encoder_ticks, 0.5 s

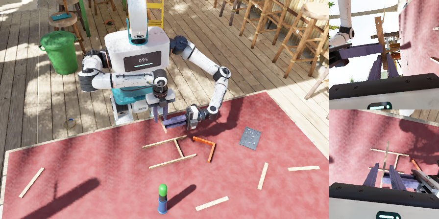R joints 109 13 -94 90 109 -90 76, 429 -1 251, 1 0 -100, 0 100 0, 36. L joints 50 46 -64 93 156 -49 -4, 467 11 241, 0 -100 1, 1 -1 -100, 17. Torso joints 338. Base. Camera 1222 -277 1186, -65 24 -72, 34 94 1
3293,2191,974,3072,3284,1025,2918,36,2620,2573,1325,3106,3825,1489,2000,17,338,0,0,2048

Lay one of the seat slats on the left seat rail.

3319,2242,998,3102,3308,988,2907,41,2652,2568,1314,3117,3705,1504,2105,0,338,0,0,2048
